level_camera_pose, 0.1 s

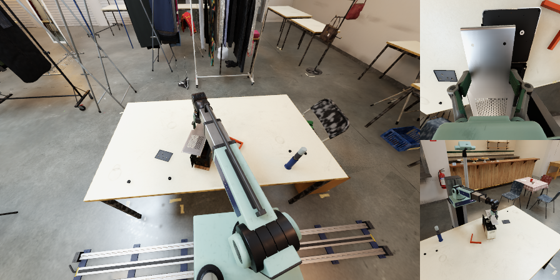R -61 682 644, -1 100 0, 97 1 -25, 75. Base. Camera 1658, 0 78 63, 100 0 0
R485670411499600500597501475075 B500500500

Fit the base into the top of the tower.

R495676410500600500597500475066
